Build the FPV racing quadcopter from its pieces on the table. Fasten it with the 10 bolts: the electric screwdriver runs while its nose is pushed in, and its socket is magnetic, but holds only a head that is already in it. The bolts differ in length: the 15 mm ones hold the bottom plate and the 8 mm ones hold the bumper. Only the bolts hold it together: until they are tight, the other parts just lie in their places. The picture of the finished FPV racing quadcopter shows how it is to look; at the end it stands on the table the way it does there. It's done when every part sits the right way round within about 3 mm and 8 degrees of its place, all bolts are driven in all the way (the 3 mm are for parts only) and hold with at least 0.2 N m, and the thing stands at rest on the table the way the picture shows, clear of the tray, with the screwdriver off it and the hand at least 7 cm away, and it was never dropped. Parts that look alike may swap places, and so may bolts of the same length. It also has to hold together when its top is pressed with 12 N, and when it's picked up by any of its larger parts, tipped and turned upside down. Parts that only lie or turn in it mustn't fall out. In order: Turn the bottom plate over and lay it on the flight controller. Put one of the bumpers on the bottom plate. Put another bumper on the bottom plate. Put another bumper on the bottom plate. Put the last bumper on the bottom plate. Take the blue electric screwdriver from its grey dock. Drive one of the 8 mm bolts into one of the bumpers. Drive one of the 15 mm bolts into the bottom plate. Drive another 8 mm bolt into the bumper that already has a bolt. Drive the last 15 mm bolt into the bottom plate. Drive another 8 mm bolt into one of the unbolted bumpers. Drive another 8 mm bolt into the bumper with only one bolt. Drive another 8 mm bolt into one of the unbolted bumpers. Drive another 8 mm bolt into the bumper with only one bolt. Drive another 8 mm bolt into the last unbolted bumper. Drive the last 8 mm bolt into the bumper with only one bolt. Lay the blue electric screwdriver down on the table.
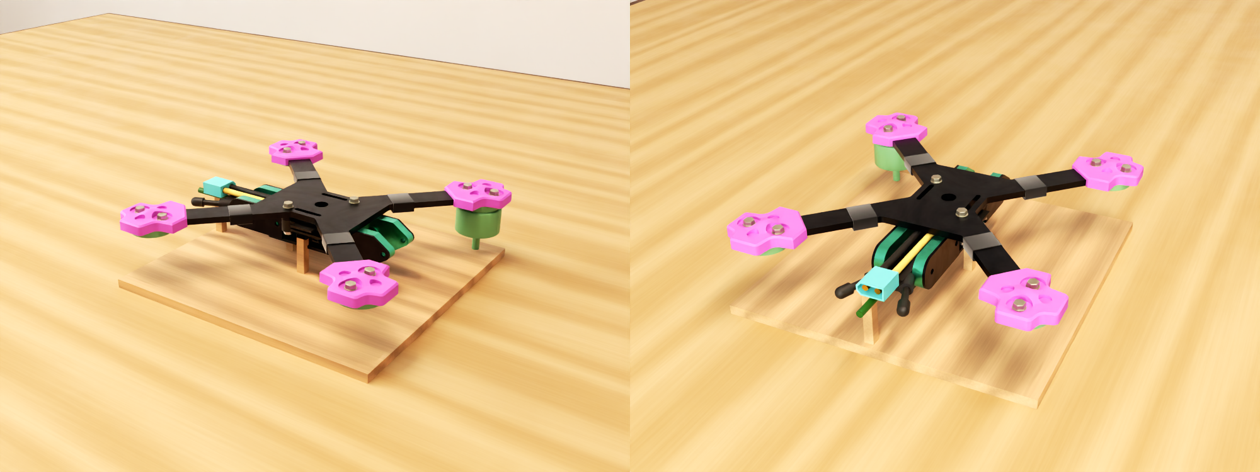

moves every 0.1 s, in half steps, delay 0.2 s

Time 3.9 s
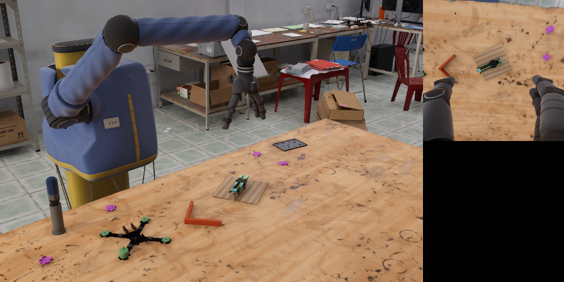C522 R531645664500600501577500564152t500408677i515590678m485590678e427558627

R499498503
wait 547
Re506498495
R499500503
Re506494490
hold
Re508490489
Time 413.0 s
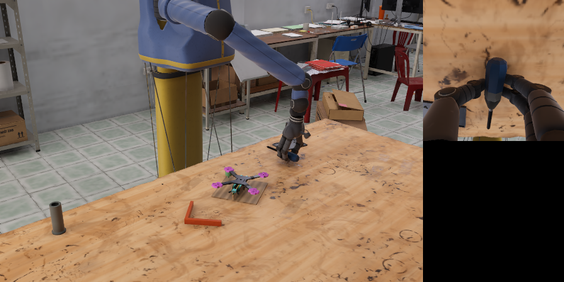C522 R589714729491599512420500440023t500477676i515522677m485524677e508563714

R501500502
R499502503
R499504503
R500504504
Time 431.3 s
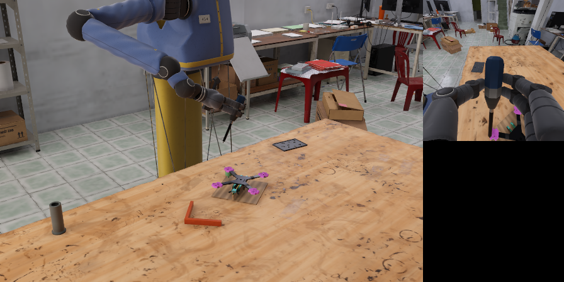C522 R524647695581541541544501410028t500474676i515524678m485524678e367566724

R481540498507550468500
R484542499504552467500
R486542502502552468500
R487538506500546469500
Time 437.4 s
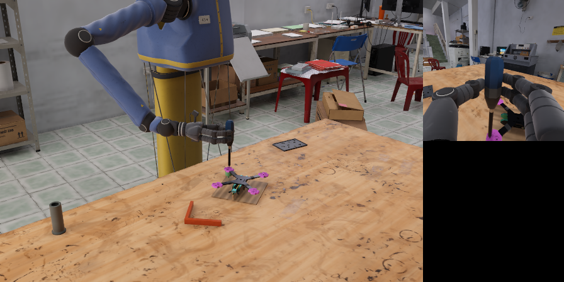C522 R517670690598503480480500402028t500474676i515524678m485524678e366583727

R500500504
R499500503
hold
hold
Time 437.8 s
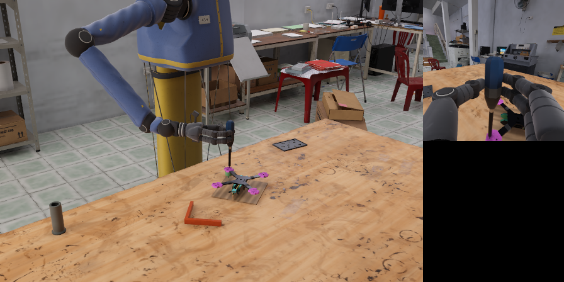C522 R517671690598503480480500402028t500474676i515524678m485524678e366583727

hold
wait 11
R500498504
hold
R501498502
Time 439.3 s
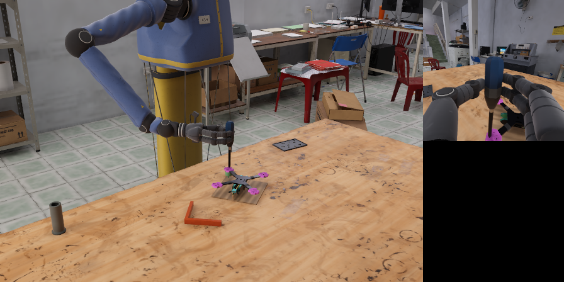C522 R517672690598503480480500402028t500474676i515524678m485524678e366583727

R501496502
hold
hold
hold
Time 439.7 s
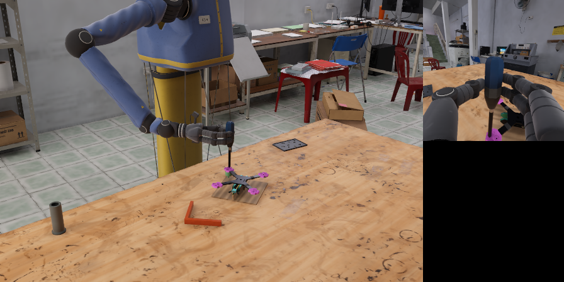C522 R517672690598503480480500402028t500474676i515524678m485524678e366584727

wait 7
R499502503
R499508503
R501512502
R502512504
R500508504m500481493
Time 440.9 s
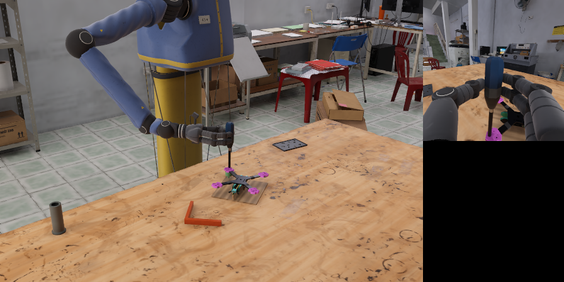C522 R517673690598502480480500402028t500474676i515524678m485524678e367585726

hold
R499502503
hold
R500504504
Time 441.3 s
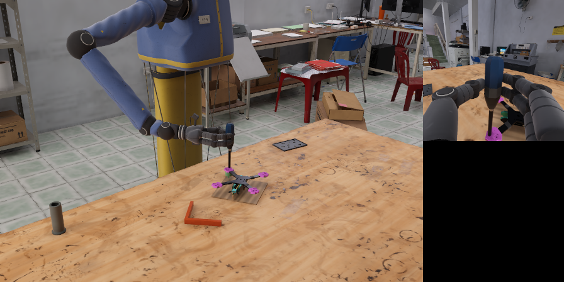C522 R517674690598502480480500402028t500474676i515524678m485524678e367585726

hold
hold
hold
hold
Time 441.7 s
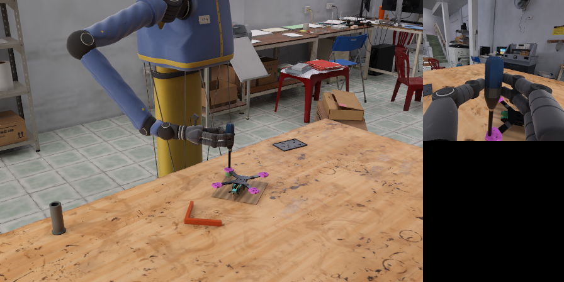C522 R517674690598502480480500402028t500474676i515524678m485524678e368585726

hold
R499504503
hold
hold
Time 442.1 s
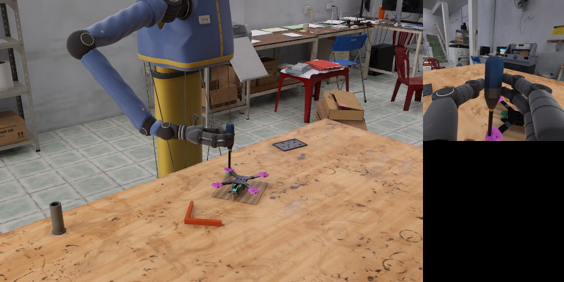C522 R517674690598502480480500402028t500474676i515524678m485524678e368585726

hold
hold
hold
hold
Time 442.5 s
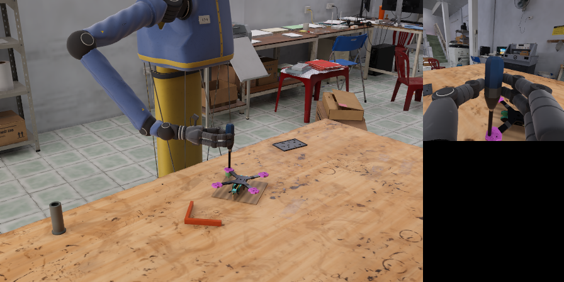C522 R517674690598502480480500402028t500474676i515524678m485524678e368586726

R500504504
hold
hold
hold
